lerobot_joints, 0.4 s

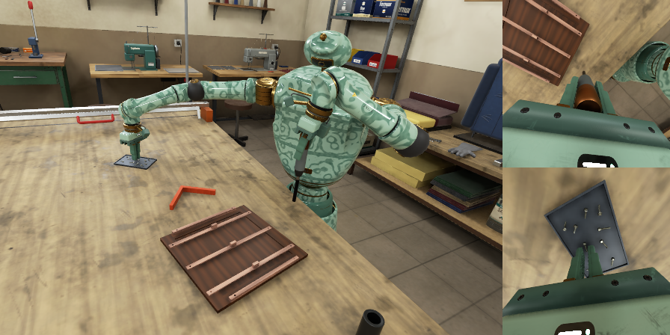R joints 93 73 -92 51 123 -92 90, 476 -668 20, 0 0 -100, 100 9 0, 9. L joints 105 22 -62 91 147 -136 26, 529 66 258, -2 -21 -98, -100 10 0, 30. Torso joints 199. Base. Camera 1309 275 598, -81 -38 -45, -46 89 8
{"right_j1.pos": 92.7, "right_j2.pos": 73.3, "right_j3.pos": -91.9, "right_j4.pos": 51.2, "right_j5.pos": 123.5, "right_j6.pos": -92.2, "right_j7.pos": 89.6, "right_grip.pos": 8, "left_j1.pos": 104.8, "left_j2.pos": 22.3, "left_j3.pos": -62.5, "left_j4.pos": 90.7, "left_j5.pos": 146.8, "left_j6.pos": -135.9, "left_j7.pos": 25.9, "left_grip.pos": 28, "t1.pos": 199.1, "forward.pos": 0.0, "left.pos": 0.0, "turn_left.pos": 0.0}

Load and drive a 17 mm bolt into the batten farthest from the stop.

{"right_j1.pos": 91.9, "right_j2.pos": 73.2, "right_j3.pos": -91.9, "right_j4.pos": 50.8, "right_j5.pos": 123.5, "right_j6.pos": -91.3, "right_j7.pos": 89.0, "right_grip.pos": 9, "left_j1.pos": 104.9, "left_j2.pos": 22.3, "left_j3.pos": -62.5, "left_j4.pos": 90.7, "left_j5.pos": 146.9, "left_j6.pos": -135.9, "left_j7.pos": 26.0, "left_grip.pos": 0, "t1.pos": 199.2, "forward.pos": 0.0, "left.pos": 0.0, "turn_left.pos": 0.0}
